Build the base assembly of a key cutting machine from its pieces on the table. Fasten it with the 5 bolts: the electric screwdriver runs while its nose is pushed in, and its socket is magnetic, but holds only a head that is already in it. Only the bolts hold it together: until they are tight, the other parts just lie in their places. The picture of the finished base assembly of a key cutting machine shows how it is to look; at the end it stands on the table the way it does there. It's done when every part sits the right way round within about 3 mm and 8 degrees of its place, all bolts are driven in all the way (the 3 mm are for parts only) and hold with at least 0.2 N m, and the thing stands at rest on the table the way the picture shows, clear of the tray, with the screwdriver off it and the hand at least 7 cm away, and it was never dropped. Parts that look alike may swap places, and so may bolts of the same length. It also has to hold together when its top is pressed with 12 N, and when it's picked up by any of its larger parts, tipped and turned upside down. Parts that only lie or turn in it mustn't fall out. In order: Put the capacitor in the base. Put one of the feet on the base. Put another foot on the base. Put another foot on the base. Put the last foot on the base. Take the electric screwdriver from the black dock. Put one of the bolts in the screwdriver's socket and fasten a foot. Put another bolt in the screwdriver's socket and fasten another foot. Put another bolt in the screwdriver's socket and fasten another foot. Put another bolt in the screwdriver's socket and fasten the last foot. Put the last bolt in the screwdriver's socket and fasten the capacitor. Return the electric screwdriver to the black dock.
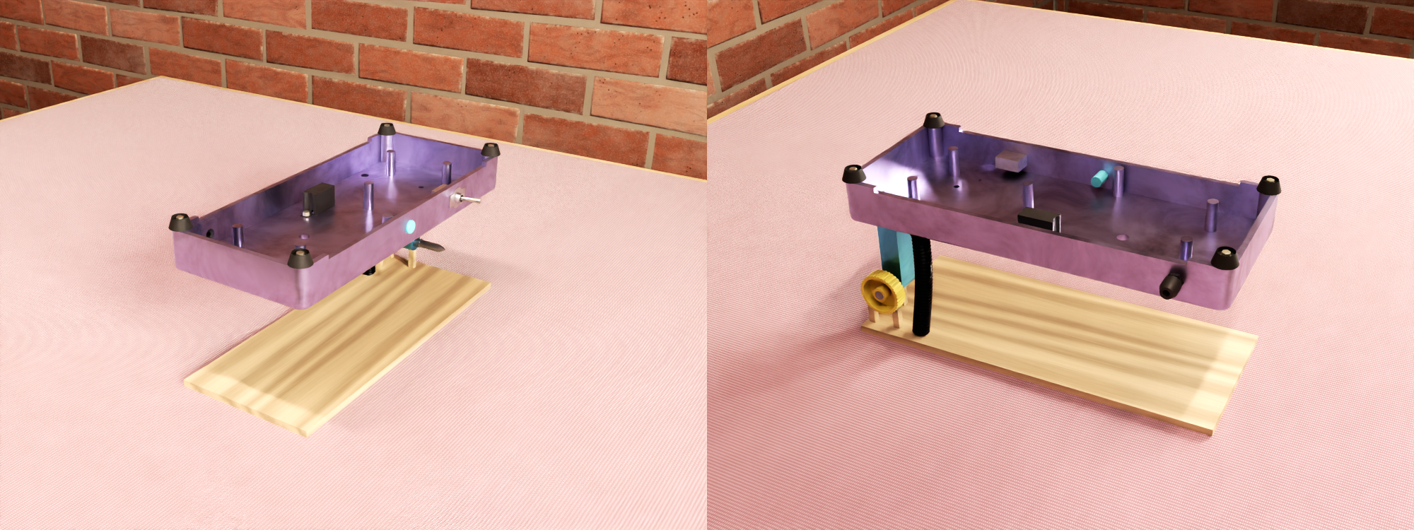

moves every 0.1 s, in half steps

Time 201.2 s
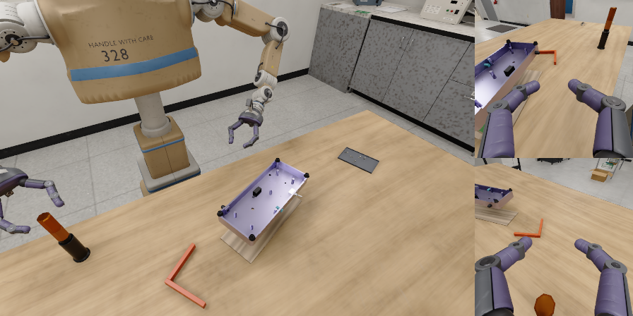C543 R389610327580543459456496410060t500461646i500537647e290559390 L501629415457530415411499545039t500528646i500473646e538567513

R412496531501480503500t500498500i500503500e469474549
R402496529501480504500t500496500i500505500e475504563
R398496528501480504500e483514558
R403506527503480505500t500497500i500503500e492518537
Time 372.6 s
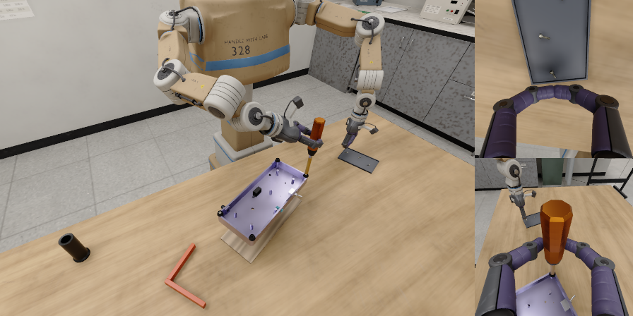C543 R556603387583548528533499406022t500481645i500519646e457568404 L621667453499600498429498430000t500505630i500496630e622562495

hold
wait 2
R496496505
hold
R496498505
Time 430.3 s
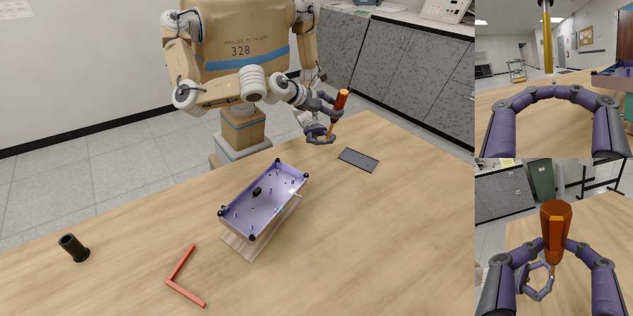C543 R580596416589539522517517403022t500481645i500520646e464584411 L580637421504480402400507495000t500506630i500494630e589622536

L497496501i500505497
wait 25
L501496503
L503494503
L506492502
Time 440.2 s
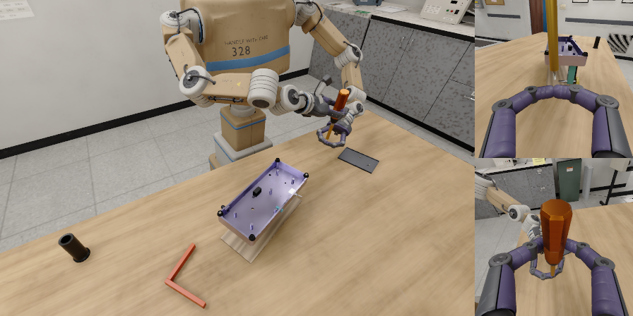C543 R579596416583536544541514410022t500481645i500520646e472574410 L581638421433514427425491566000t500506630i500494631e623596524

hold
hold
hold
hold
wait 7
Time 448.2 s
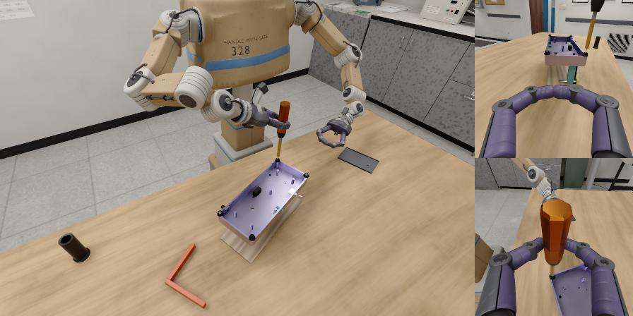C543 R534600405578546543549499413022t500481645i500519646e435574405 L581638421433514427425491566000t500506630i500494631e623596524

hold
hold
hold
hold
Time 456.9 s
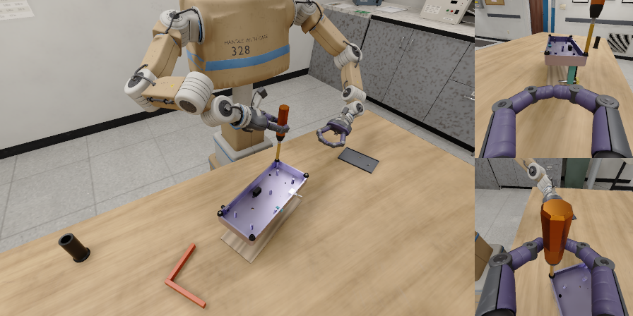C543 R534603405577546543549499413022t500481645i500519646e435574406 L581638421433514427425491566000t500506630i500494631e623596524

R499508504
R497508503
R497508503
hold
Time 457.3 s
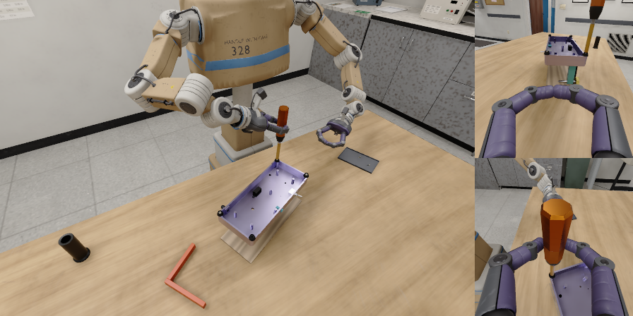C543 R534604405577546543549499413022t500481645i500519646e435575406 L581638421433514427425491566000t500506630i500494631e623596524

R499506504
R499506504
hold
R497506503
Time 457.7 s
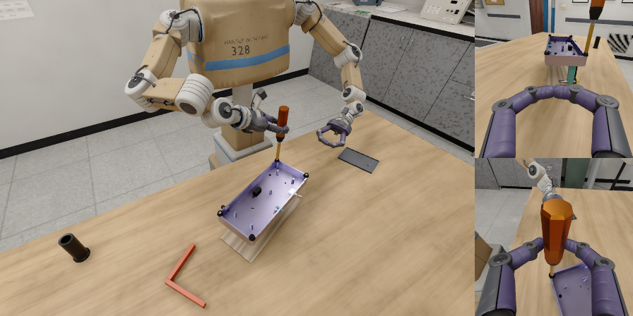C543 R534604405578546543549499413022t500481645i500519646e435575406 L581638421433514427425491566000t500506630i500494631e623596524

hold
R497508503
hold
hold
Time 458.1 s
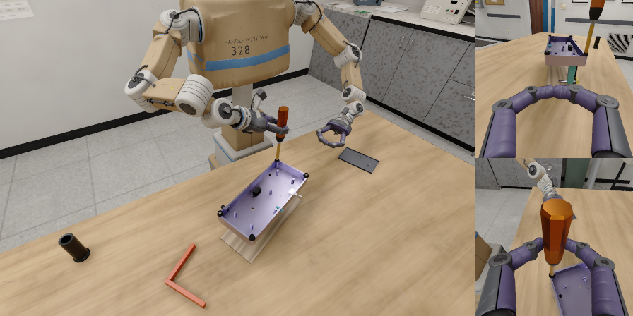C543 R534605405578546543549499413022t500481645i500519646e435575406 L581638421433514427425491566000t500506630i500494631e623596524

hold
R499506502
R499508502
hold
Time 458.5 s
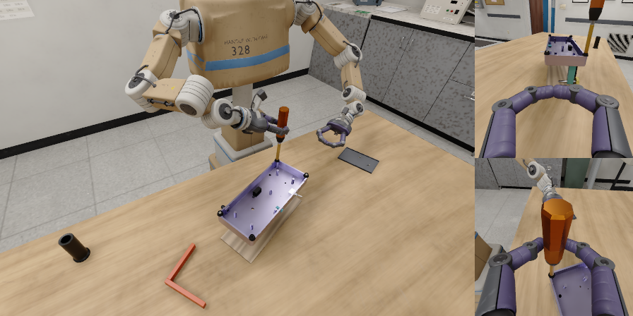C543 R534605405578546543549499413022t500481645i500520646e435575406 L581638421433514427425491566000t500506630i500494631e623596524

hold
hold
R498508506
hold
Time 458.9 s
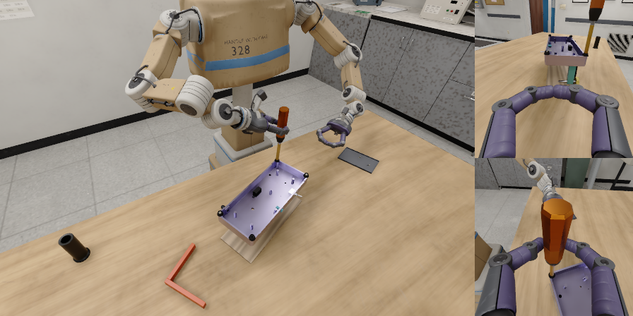C543 R534605405578546543549499413022t500481645i500520646e435575406 L581638421433514427425491566000t500506630i500494631e623596524

R497508503
hold
R497508503
hold
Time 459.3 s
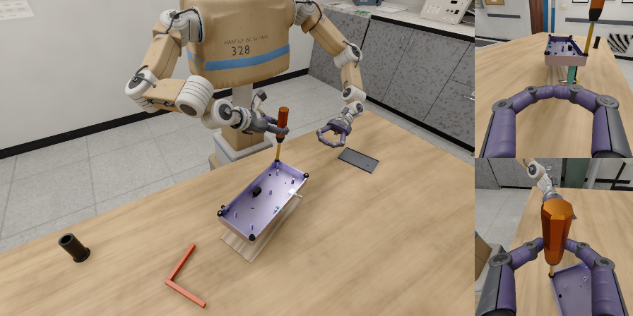C543 R534605405578546543549499413022t500481645i500520646e435575406 L581638421433514427425491566000t500506630i500494631e623596524

hold
hold
R497508503
hold
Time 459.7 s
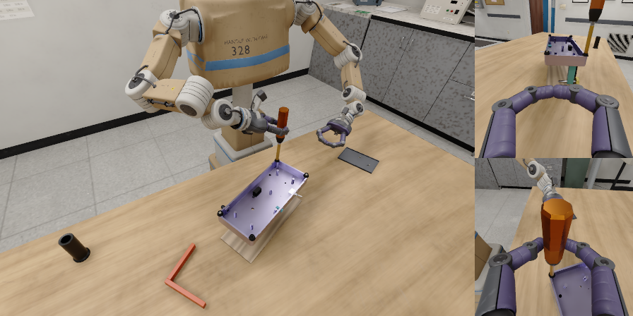C543 R534605405578546543549499413022t500481645i500520646e435576406 L581638421433514427425491566000t500506630i500494631e623596524

R497510503
hold
hold
hold
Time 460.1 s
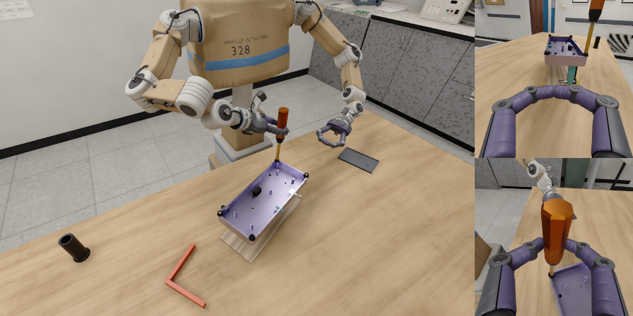C543 R534605405578546543549499413022t500482645i500520646e435576406 L581638421433514427425491566000t500506630i500494631e623596524

hold
R499508504t500524489i500458475
Ri500457474
Ri500459476
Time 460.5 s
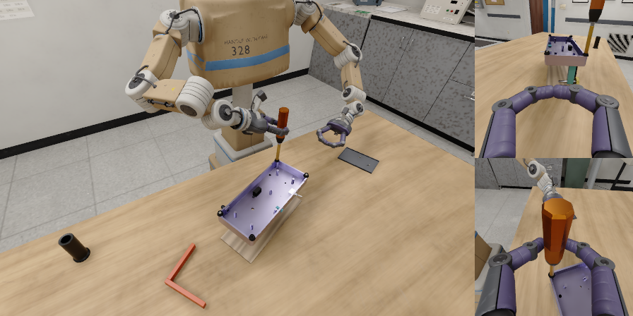C543 R534605405578546544550499413022t500481645i500520646e435576406 L581638421433514427425491566000t500506630i500494631e623596524

Rt500526488i500460477
hold
hold
hold
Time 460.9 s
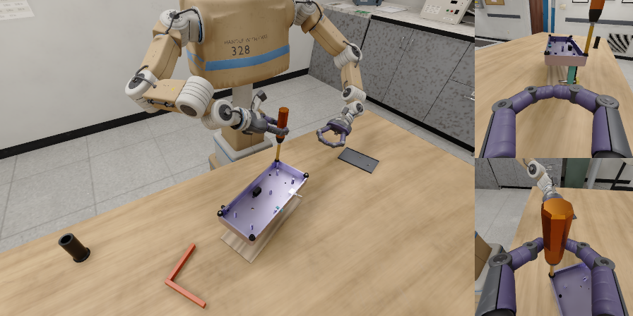C543 R534605405578546543549499413022t500481645i500520646e435576406 L581638421433514427425491566000t500506630i500494631e623596524

hold
hold
hold
hold
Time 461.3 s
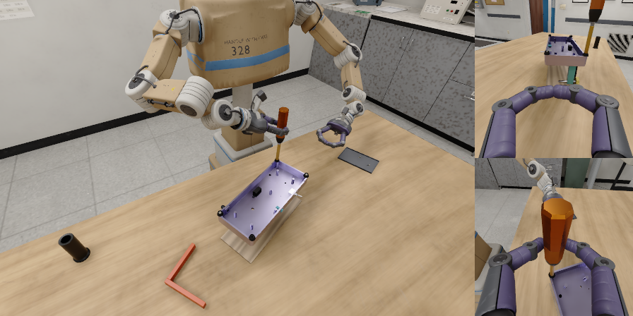C543 R534605405578546543549499413022t500481645i500520646e435576406 L581638421433514427425491566000t500506630i500494631e623596524

R497506503
R497502503
R499496504
R499486502
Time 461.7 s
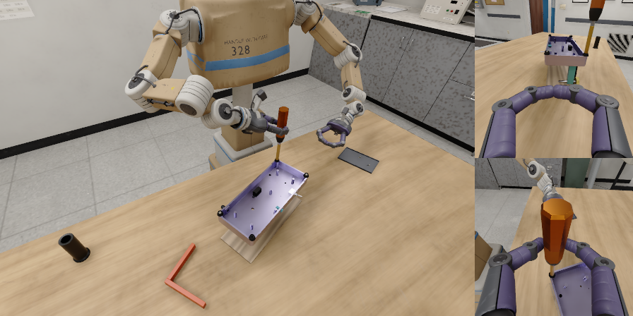C543 R534605405577546543549499413022t500481645i500520646e435575406 L581638421433514427425491566000t500506630i500494631e623596524

R499478504
R499470504
R497462503t500527487
R497464503
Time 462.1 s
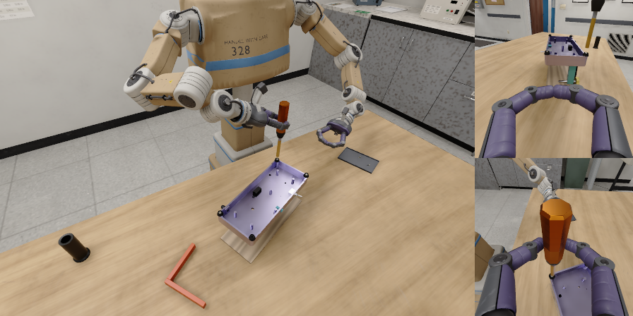C543 R534599405577547543549499413022t500481645i500520646e435573405 L581638421433514427425491566000t500506630i500494631e623596524

R499472504
R499484504
hold
hold
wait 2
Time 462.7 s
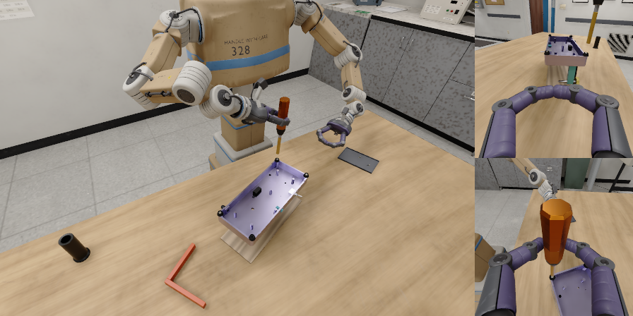C543 R533597405577546543549499413022t500481645i500520646e435572405 L581638421433514427425491566000t500506630i500494631e623596524

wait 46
Ri500460476
hold
hold
R491496501500504500500
R478496497500506500500e474498502
R455496490498512499500
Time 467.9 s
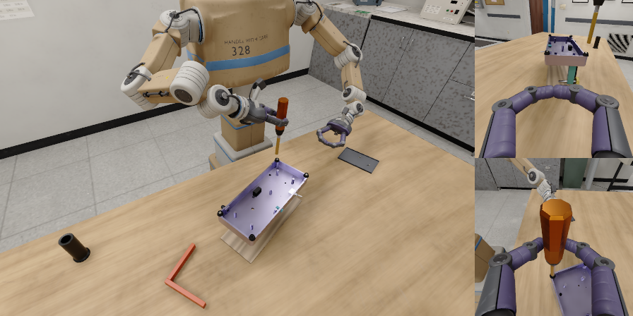C543 R532597405578547542547499412022t500481645i500520646e432572405 L581638421433514427425491566000t500506630i500494631e623596524

R430496482500520500500
R413496478500526500500
R404498477500528500500
R423498484500522500500
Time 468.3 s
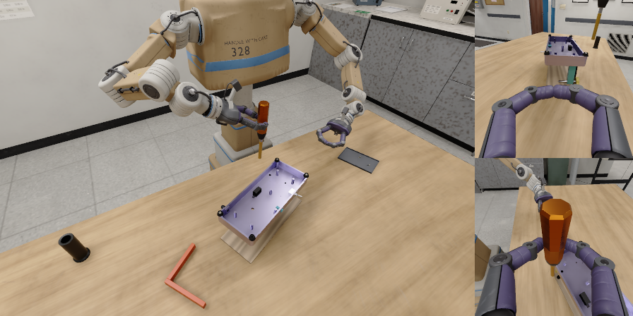C543 R516597399584547527531499405022t500481645i500519646e413574412 L581638421433514427425491566000t500506630i500494631e623597524

R449498490500514500500i500460477
R474496496501508498500
R490496499
hold
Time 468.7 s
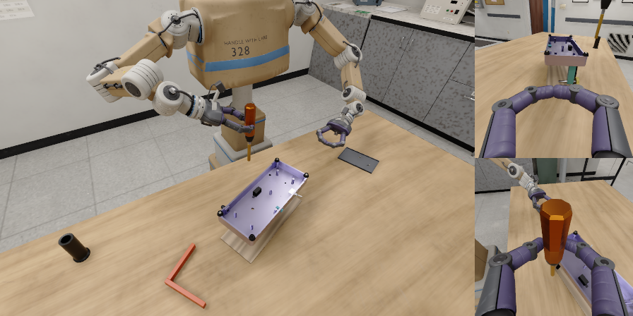C543 R509597397586546521524499403022t500481645i500519646e405573417 L581638421433514427425491566000t500506630i500494631e623597524

hold
hold
hold
hold
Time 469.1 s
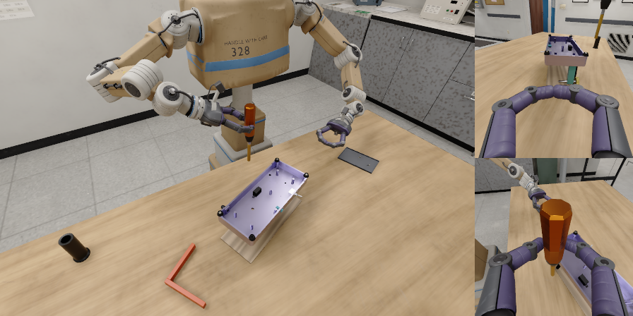C543 R509597397586546521525499403022t500481645i500519646e405573417 L581638421433514427425491566000t500506630i500494631e623597524

R501504503e509514497 L499506502e487524502
R501520503e516540497 L499524502e475556507
R501538504e518562495 L499540504e470578507
R501542504e516566495 L499542504e472578502
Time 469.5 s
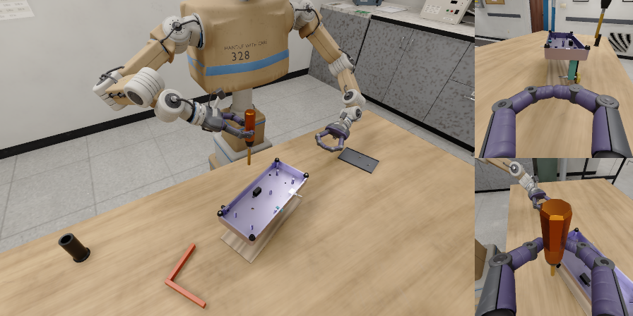C543 R509604397586546521525499403022t500481645i500519646e407580417 L581644421434514427425491566000t500506630i500494631e619606525

R501536504e516558497 L499536502500500500500e473568498
R499518502e514538496 L501518503e475548494
R499504504
hold
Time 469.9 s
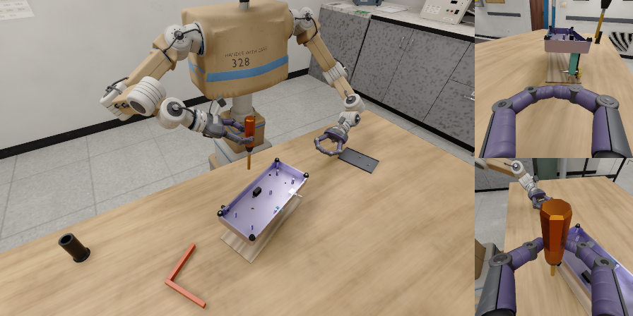C543 R509607397586546521525499403022t500481645i500519646e408588416 L581648421434514426425491566000t500506630i500494631e615617526

L499496502
hold
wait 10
Lt500498498
L504498506498502493500t500493495i500511493
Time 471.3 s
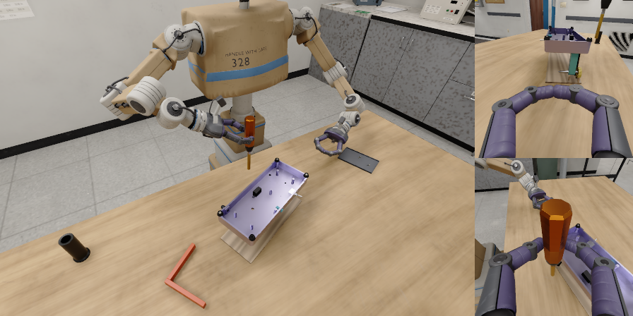C543 R509608397586546521525499403022t500481645i500519646e408588416 L581648421434514427425492566000t500506630i500494631e615617526

L510500507492508485500t500489492i500517488
L520504511486516470500t500488491i500519486
L529508514481524456500t500486489i500522482
L537508516474534443500t500488491i500519486
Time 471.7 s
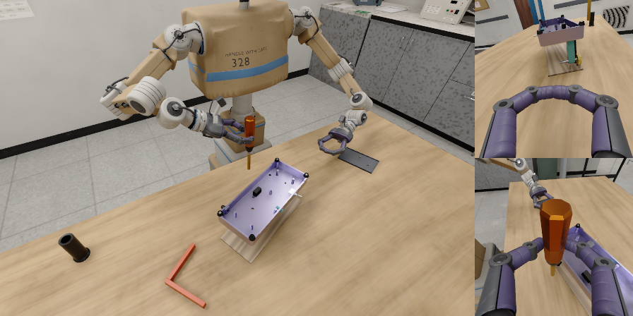C543 R509608397586546521525499403022t500481645i500519646e408588416 L585650423429523433435517574000t500504629i500496630e619611523

L543508518468540435500t500495496i500509493
L546510519465544432500t500505500i500497500
L544510520467548433500t500504501i500497501
L543508518468550437500t500507501i500493501
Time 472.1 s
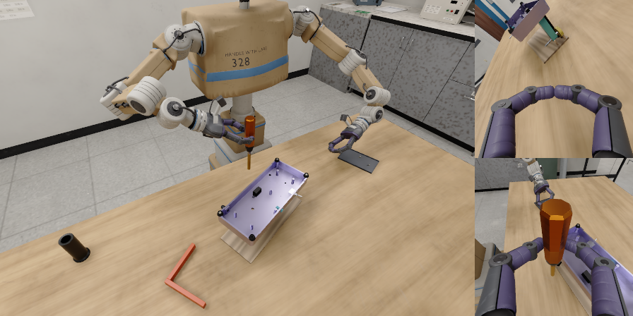C543 R509608397586546521525499403022t500481645i500519646e408588416 L594653426426543449479558579000t500508629i500494630e625598513

L538508519467550439500t500503501i500496501
L538508519468552441500t500504500i500495500
L536510518470554444500
L535508515471556446500t500502500i500497500
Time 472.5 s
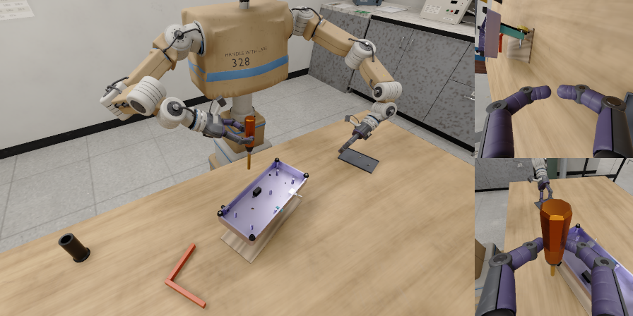C543 R509608397586546521525499403022t500481645i500519646e408588416 L602656430430562464533572561008t500513630i500489630e625586504

L536510518472560445500t500502500i500498500
L538508519472562445500i500498500
L536510520475566448500t500502500i500498500
L536510520478566451500
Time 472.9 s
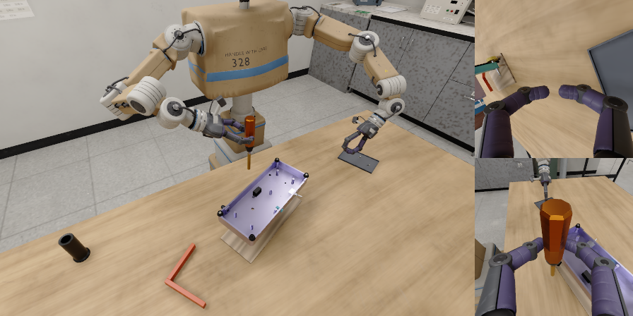C543 R509608397586546521525499403022t500481645i500519646e408588416 L610659434444580478577560521012t500514630i500486630e623577497

L534508517479564453500
L534510519483566455500
L536510520485570455500e478478472
L536512520488572454500e474490471
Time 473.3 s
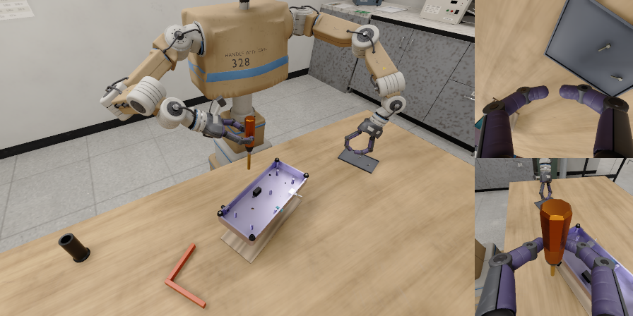C543 R509608397586546521525499403022t500481645i500519646e408588416 L618662438464593489591532473013t500515630i500486631e620570493

L536512520491572455500e473498472
L536512520495574456500e471500474
L535514522499574458500e472506476
L531512521502568461500
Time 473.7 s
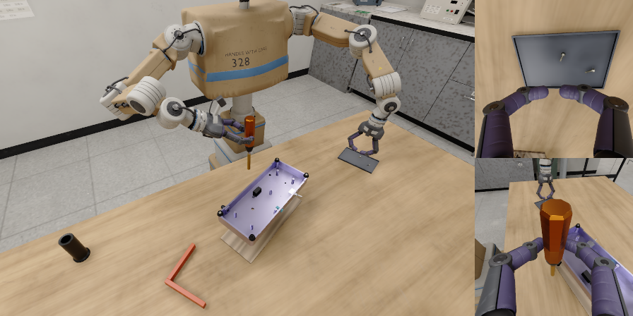C543 R509607397586546521525499403022t500481645i500519646e408588416 L627665441490599498569505428013t500515630i500486631e617569489

L529512522507560466500e478514482
L522510516506546475500
L515506513506530483500e487518489
L508500509504516489500
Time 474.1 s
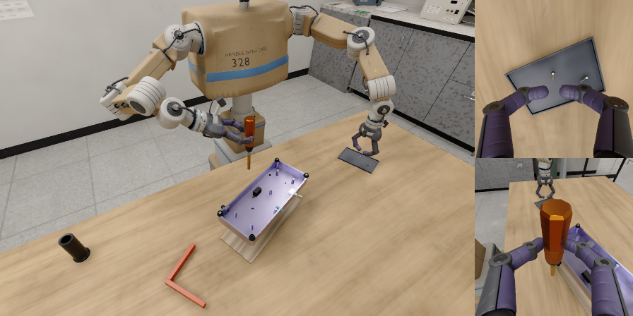C543 R509608397586546521525499403022t500481645i500519646e408588416 L632668444507600502545499411013t500515630i500486631e614571487

hold
hold
hold
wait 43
L499498504
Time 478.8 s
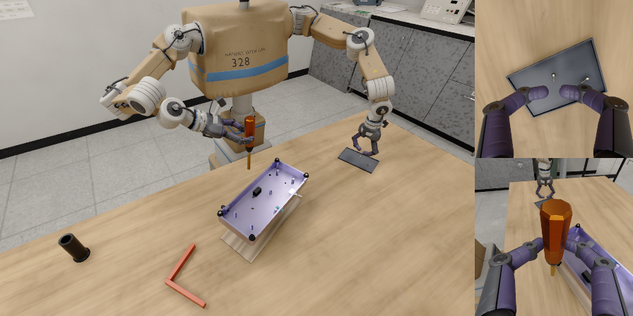C543 R509608397586546521525499403022t500481645i500519646e408588417 L632668444508600502545498411013t500515630i500486631e614571487

L499506504
L499516504
L499526504
L500532506e481540494
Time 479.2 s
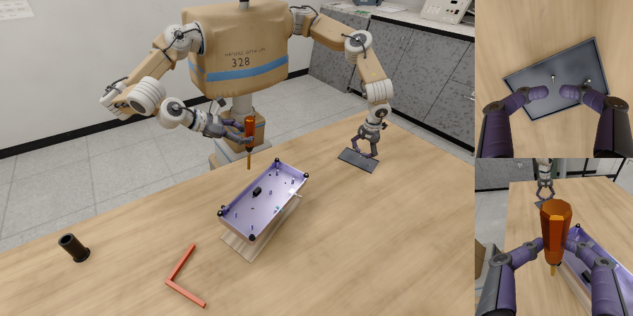C543 R509608397586546521525499403022t500481645i500519646e408588417 L632671444508600503545499411013t500515630i500486631e612574486

L498526506
L498516506
L501504504498500499500
hold
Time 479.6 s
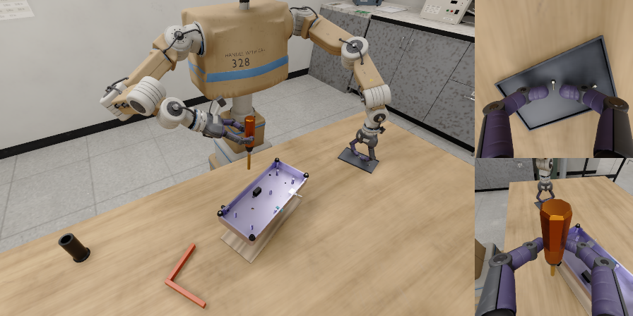C543 R509608397586546521525499403022t500481645i500519646e408588416 L632675444508600502545498411013t500515630i500486631e611579485

hold
hold
L499496504
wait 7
L498500506
